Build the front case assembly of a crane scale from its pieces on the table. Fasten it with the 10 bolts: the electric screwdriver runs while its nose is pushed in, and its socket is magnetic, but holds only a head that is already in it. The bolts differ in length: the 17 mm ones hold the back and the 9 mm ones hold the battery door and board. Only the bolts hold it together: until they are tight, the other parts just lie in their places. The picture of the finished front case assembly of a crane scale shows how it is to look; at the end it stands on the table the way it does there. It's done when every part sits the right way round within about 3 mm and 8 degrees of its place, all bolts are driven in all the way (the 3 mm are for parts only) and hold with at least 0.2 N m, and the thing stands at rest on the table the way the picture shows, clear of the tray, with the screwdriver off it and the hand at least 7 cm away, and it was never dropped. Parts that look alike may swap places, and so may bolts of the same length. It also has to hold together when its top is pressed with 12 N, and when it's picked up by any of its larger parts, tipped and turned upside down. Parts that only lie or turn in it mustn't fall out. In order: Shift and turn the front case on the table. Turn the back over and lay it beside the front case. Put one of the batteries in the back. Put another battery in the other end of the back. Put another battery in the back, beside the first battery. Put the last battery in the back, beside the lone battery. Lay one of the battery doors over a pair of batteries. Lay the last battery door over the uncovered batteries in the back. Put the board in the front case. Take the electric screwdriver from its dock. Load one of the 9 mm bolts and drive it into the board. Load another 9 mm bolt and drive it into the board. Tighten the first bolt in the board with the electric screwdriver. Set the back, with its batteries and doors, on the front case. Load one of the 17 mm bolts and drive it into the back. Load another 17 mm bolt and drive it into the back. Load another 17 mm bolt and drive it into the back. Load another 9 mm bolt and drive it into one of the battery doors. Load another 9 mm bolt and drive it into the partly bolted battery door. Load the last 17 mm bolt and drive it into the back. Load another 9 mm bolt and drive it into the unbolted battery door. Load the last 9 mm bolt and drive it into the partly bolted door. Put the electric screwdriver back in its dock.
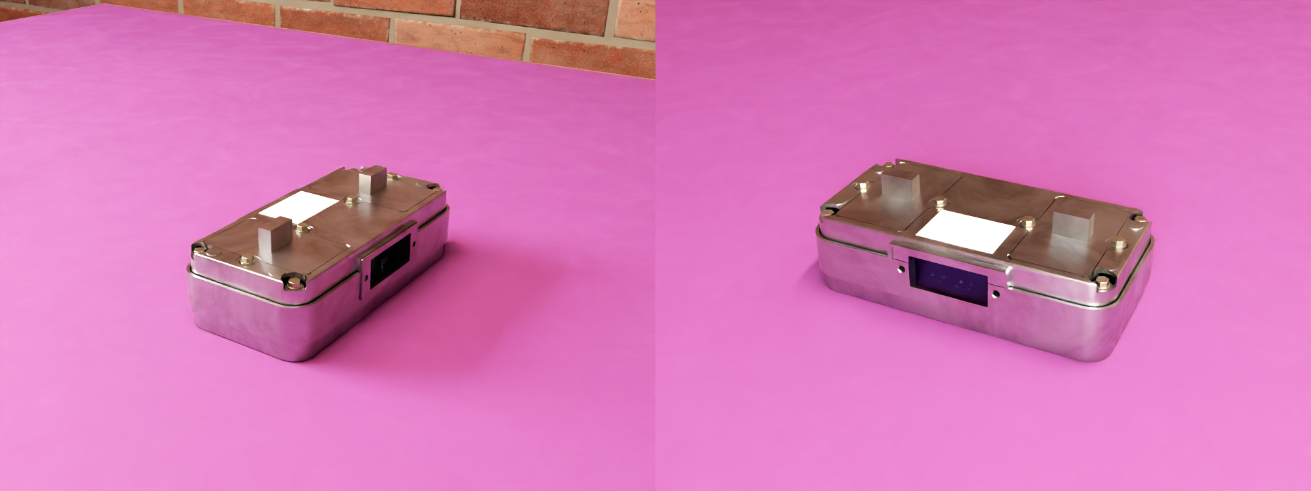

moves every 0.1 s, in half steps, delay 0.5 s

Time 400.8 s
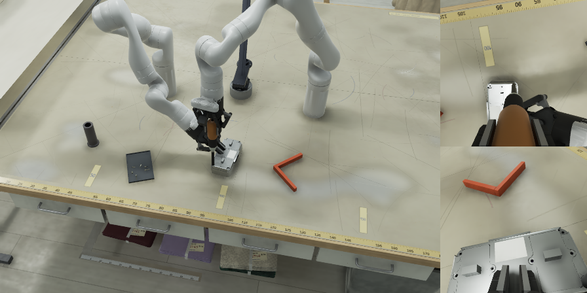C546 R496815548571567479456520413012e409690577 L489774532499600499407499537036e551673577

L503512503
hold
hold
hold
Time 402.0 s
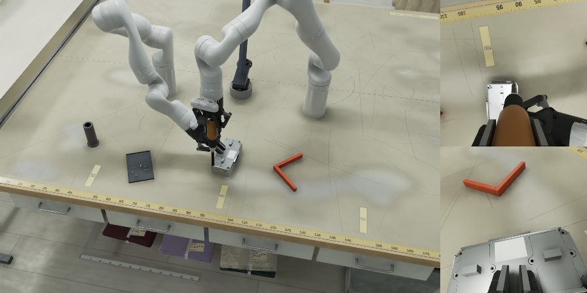C546 R496815548571567479456520413012e409690577 L489775532499600499407500537036e551673577

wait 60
L504508501
L502502500
L502496500
L500488500
L500476500
L500458500
R499516506 L498454498
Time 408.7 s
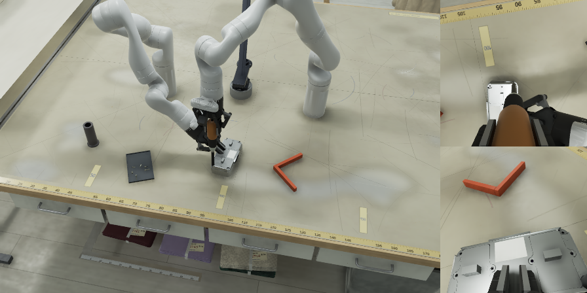C546 R496815548571567479456520413012e409690577 L489774532499600499407500537036e551673577

R499508504 L498464498
R498494500 L498474498
R492472502e488478527 L498486500
R482454502498498502500
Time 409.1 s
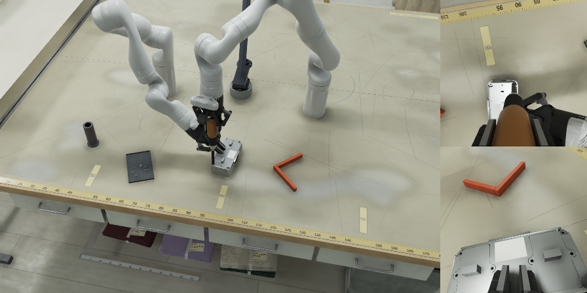C546 R496815548571567479456520413012e409690577 L489770532500600500407500537036e551673578

R465454499486488511500e510444557
R448468495476476520500
R434486488465464528500
R424500482460456533496
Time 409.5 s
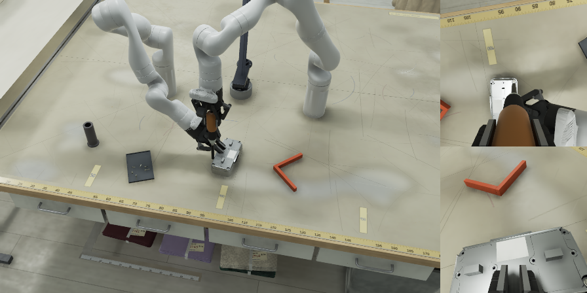C546 R496814548571568480456521413012e409689578 L489764532500600500407500537036e551673578

R422506478459452536500
R420508481459450536500
R422506480461450537500
R422504480463448539500
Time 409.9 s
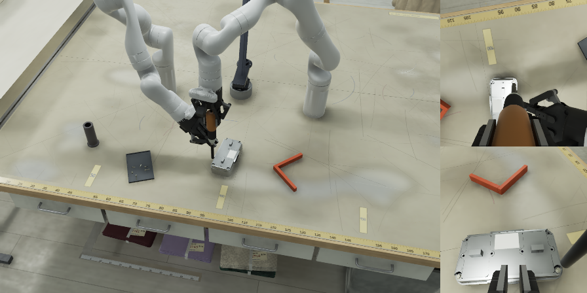C546 R487806547566572479465505406012e410679589 L489764532500600500407500537036e551673578

R424504480467446538500
R424506478470446539500
R422504478472446539500
R424504480476444538500
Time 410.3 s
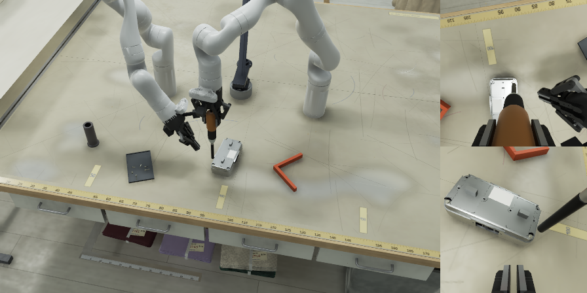C546 R470807543554581477503470405006e410674595 L489764532500600500407500537036e551673578

R422506480478442540500
R424504480480440541500
R424504480482440541500
R422504478484442540500
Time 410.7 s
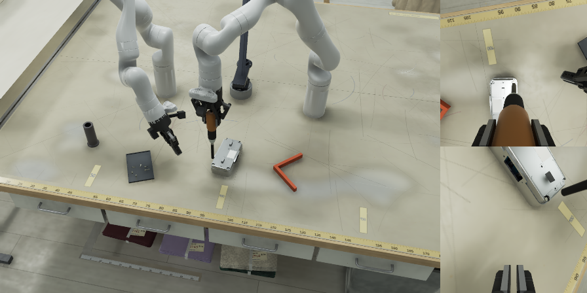C546 R454808539540588474549456425006e412671599 L489764532500600500407500537036e551673578

R422506480488440539500
R426512481490442537500
R435526485495450534500
R448538489498462527500
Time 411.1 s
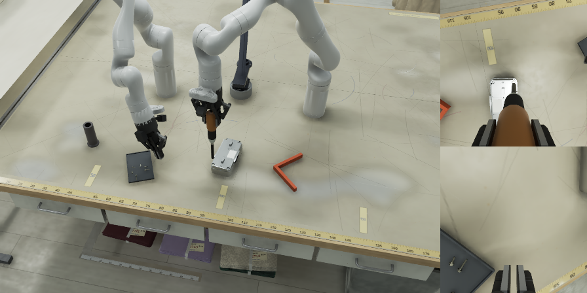C546 R437809534525593474586466462006e413670600 L489764532500600500407500537036e551673578

R474536493497478515500
R491530498
R500516500
hold
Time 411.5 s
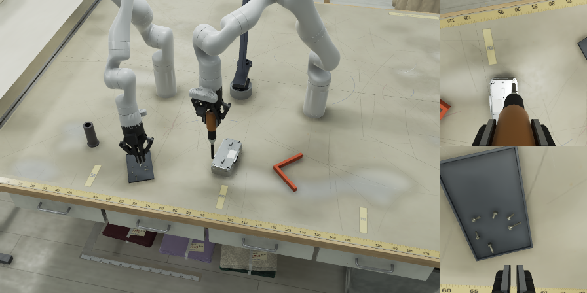C546 R419812529509596473599494510006e413672598 L489764532500600500407500537036e551673578

hold
hold
hold
hold
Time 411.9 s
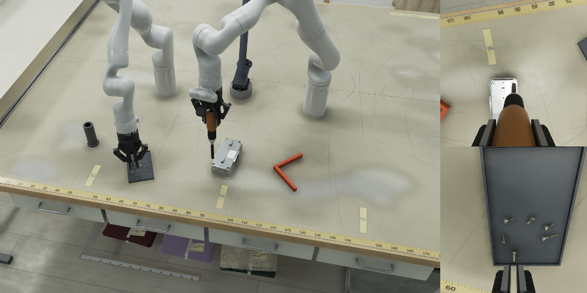C546 R415818528505596473598500520006e412675594 L489764532500600500407500537036e551673578

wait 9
R503504493
R503508487
R506516480
R504520479
R505522485
R501518494
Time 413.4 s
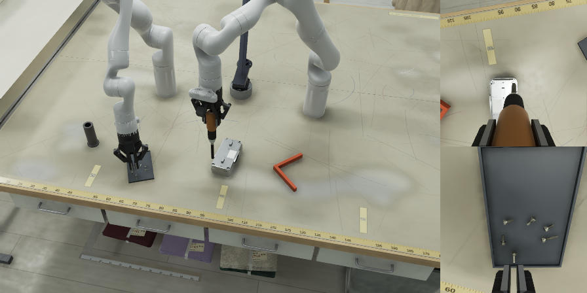C546 R415818528505596472598500519006e412675593 L489764532500600500407500537036e551673578

R500510498500500500500
hold
hold
R500500500
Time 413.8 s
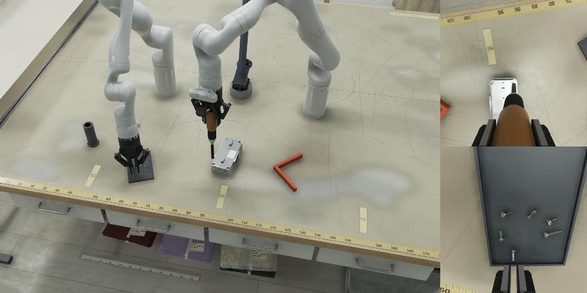C546 R416822524505596473598500519006e412679588 L489764532500600500407500537036e551673578

hold
hold
hold
hold
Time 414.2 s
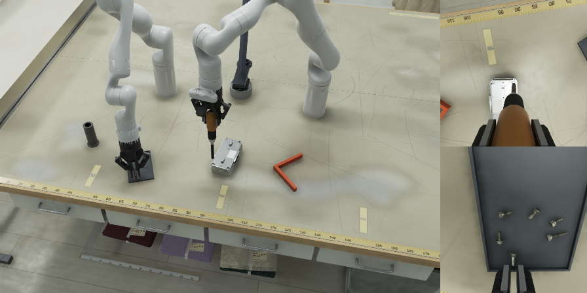C546 R416823524505596473598500519006e412680587 L489764532500600500407500537036e551673578

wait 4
R500502500
R500504500
R500508502
R500510502
R500512502
R500510500
R500508500
hold
